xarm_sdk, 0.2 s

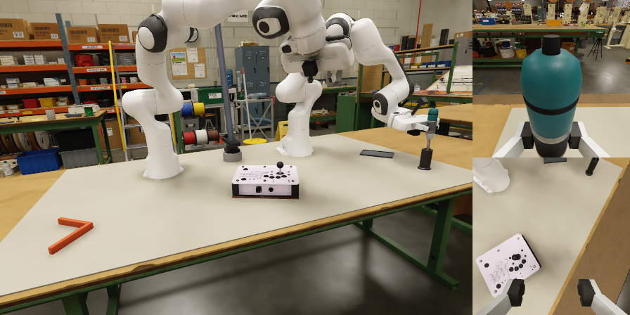R 577 117 1160, -28 49 -82, 87 50 0, 56. L 514 700 938, 99 -1 -16, -1 -100 0, 33. Camera 1278 -384 1172, -91 29 -29, 32 95 -5
right.set_servo_cartesian([576.7, 116.8, 1159.6, 179.8, -34.7, 120.2])
right.set_gripper_position(599)
left.set_servo_cartesian([514.1, 699.8, 937.9, -179.4, -80.5, -1.1])
left.set_gripper_position(354)

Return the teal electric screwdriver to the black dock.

right.set_servo_cartesian([576.8, 116.8, 1159.4, 179.9, -34.9, 120.2])
left.set_servo_cartesian([513.0, 699.3, 912.5, -179.5, -80.5, -0.9])
left.set_gripper_position(4)
